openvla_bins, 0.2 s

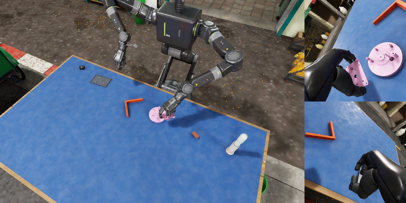R -225 -254 1325, 1 59 81, -48 71 -51, 5, tips 18 32 106, 18 62 108, 6 43 74, -10 40 66, -21 39 59. L 99 84 1149, -3 77 63, 91 -24 34, 75, tips 15 -2 124, 23 -92 125, 6 -92 125, -10 -41 59, -22 -40 53. Base. Camera 1065, -1 -59 -81

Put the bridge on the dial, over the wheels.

128 128 128 128 128 128 15 128 128 128 128 128 128 128 128 128 128 128 128 128 128 128 120 123 130 136 108 108 161 128 128 128 128 128 128 128 128 128 128 128 128 128 128 128 128 128 128
